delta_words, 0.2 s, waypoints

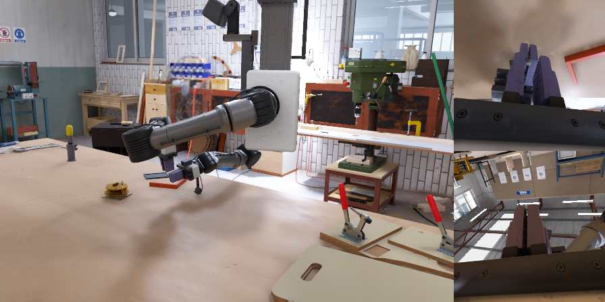R -214 462 1553, -77 21 -60, 61 0 -79, 2. L -231 418 1540, 13 99 10, -61 0 79, 14. Base. Camera 557, 0 22 98, 100 -1 0

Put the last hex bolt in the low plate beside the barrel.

R left 1 away 1 tipaway 0 open 1 L right 0 tipaway 0 B513524442
